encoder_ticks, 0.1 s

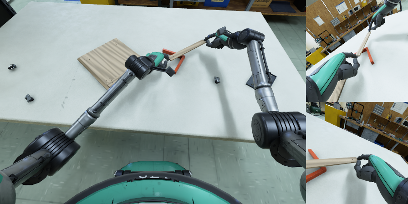R joints 44 20 -5 65 37 -54 1, 700 -283 54, 18 30 -94, 98 -7 16, 0, tips 32 78 94, 29 110 121, 5 41 64, -10 38 58, -22 37 55. L joints 34 13 -42 96 8 -54 31, 570 -37 47, 23 -23 -95, -91 30 -29, 0, tips 32 -78 94, 29 -110 121, 5 -40 64, -10 -37 59, -22 -38 54. Torso joints 230. Base. Head 0 52. Camera 135 3 503, 50 0 -87, 0 -100 0
2548,2277,1986,2792,2472,1433,2063,0,32,78,94,29,110,121,5,41,64,-10,38,58,-22,37,55,2430,2191,1570,3139,2144,1429,2405,0,32,-78,94,29,-110,121,5,-40,64,-10,-37,59,-22,-38,54,230,0,0,2048,2048,2639

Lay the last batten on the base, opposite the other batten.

2548,2279,1987,2790,2484,1433,2051,0,33,78,94,31,105,123,5,40,65,-10,38,58,-22,37,55,2435,2186,1566,3134,2143,1429,2403,0,32,-78,94,32,-117,118,5,-41,64,-10,-37,59,-22,-37,55,230,5,40,2058,2048,2639
